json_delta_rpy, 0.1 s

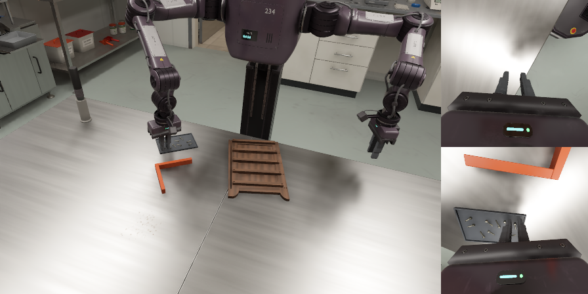R 493 -230 780, -7 -9 -99, 78 -63 0, 11. L 328 492 849, 1 0 -100, -95 -31 -1, 24. Base. Camera 1314 248 1490, -76 -24 -60, -33 94 4

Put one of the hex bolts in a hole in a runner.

{"right": {"position": {"x": 0.0, "y": 0.3, "z": -1.8}}}
